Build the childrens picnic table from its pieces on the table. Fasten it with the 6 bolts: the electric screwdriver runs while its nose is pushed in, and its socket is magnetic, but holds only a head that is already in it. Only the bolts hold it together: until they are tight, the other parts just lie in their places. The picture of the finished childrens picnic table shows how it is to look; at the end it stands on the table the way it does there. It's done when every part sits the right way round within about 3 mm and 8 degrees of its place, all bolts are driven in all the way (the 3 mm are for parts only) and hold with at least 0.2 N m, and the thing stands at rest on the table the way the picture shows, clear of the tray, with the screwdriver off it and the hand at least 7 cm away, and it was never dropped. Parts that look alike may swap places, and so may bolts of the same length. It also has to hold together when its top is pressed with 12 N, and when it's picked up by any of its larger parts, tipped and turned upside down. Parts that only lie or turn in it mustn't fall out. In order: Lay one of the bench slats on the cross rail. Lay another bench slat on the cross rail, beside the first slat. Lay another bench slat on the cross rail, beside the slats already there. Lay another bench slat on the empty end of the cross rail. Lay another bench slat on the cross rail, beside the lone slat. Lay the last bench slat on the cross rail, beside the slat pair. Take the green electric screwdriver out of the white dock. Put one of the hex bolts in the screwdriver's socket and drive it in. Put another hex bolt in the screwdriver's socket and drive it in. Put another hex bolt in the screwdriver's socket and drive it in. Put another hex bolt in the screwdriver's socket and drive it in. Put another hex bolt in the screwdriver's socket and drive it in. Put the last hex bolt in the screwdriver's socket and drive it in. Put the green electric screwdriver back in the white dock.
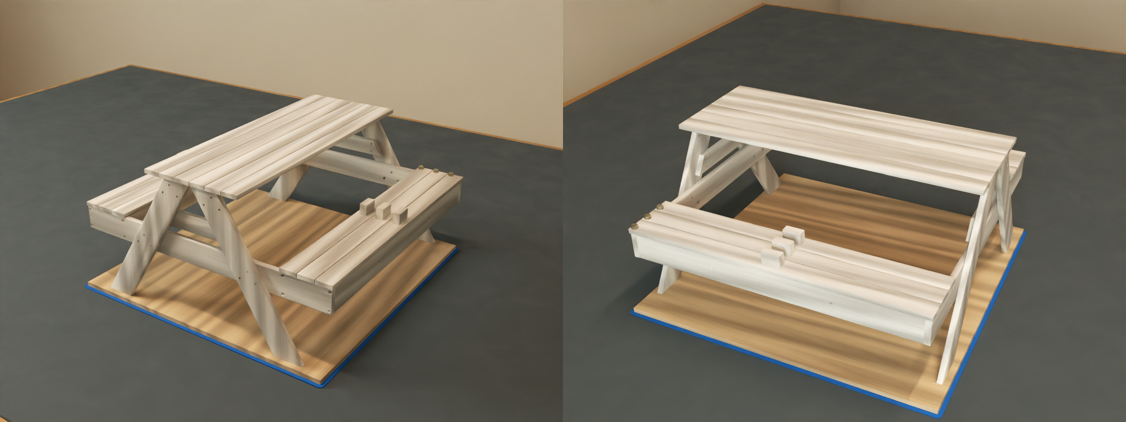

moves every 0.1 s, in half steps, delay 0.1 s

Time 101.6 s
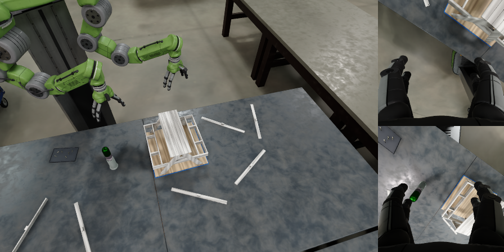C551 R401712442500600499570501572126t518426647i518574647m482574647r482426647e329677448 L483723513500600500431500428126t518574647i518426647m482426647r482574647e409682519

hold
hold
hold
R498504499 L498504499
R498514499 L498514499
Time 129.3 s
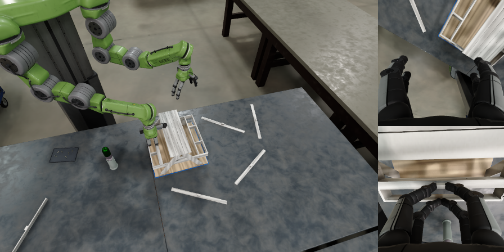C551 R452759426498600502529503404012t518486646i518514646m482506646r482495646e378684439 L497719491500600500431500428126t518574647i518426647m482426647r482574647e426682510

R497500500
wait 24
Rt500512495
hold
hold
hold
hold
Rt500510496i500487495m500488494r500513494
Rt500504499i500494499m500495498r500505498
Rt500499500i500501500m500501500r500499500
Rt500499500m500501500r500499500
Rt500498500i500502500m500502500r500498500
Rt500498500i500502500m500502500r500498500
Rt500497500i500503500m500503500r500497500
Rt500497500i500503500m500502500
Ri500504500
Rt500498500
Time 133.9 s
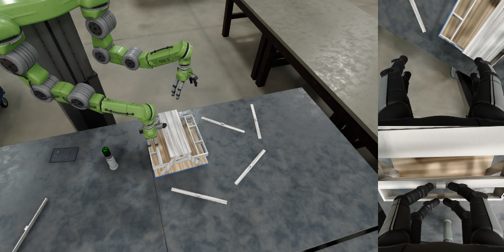C551 R451759426498600502529503404028t518478646i518522646m482512646r482488646e377684439 L497719491500600500431500428126t518574647i518426647m482426647r482574647e426682510

R497484500t500499500i500499500
R496480502t500497500i500501500m500506500r500494500
R496478502i500499500
R497484500
R497492500t500499500
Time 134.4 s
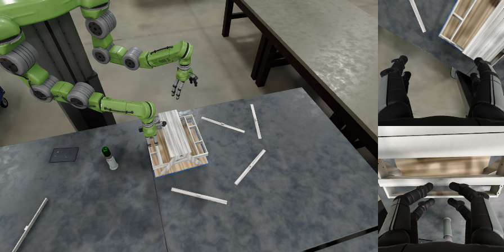C551 R451755426498600502529503404031t518477647i518524647m482522646r482477646e377683439 L497719491500600500431500428126t518574647i518426647m482426647r482574647e426682510

hold
hold
Ri500501500
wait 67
R497488500
R497468500500502500500
R497444500500510500500
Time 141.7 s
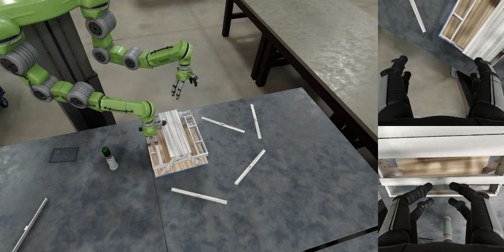C551 R451754426498600502529503404032t518476647i518524647m482524646r482476646e377682439 L497719491500600500431500428126t518574647i518426647m482426647r482574647e426682510

R496424499500524500500
R484416491500538500500
R462422474499546502500
R440440457499548502500
R422462447500548500500
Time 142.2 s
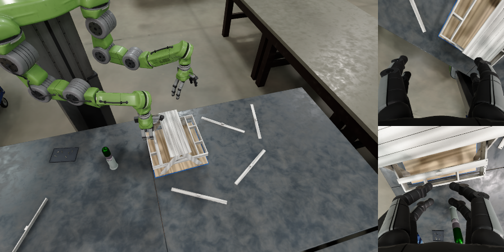C551 R448736424499600502506502400032t518476647i518524647m482524646r482476646e373677439 L497719491500600500431500428126t518574647i518426647m482426647r482574647e426682510

R413482443502550501500
R410494440500550503500
R411498439500550503500e444528491
R412502437499550502500e449536492
R412502437500550503500e453534492
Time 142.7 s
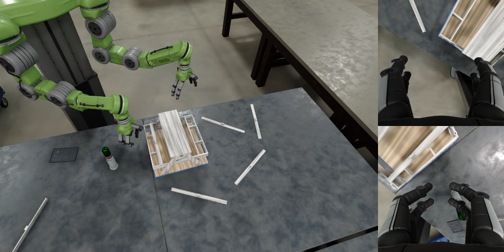C551 R428731410501600503464503407032t518476647i518524647m482524646r482476646e357681436 L496719490500600500431500428126t518574647i518426647m482426647r482574647e426682510

R411500439499550504500
R410500440499548504500e455518496
R410502440499550502500
R411502439499550502500e465524496
R412500437499550502500 Le500494500
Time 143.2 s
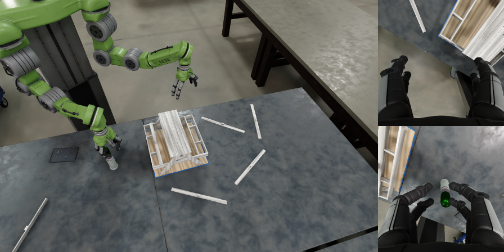C551 R406732394501600502428503431032t518476647i518524647m482524646r482476646e344688435 L497719490500600500431500428126t518574647i518426647m482426647r482574647e427683510

R411502439500548503500
R411500439500550503500
R410502440500550503500
R413500440499550502500
R413500440499548502500
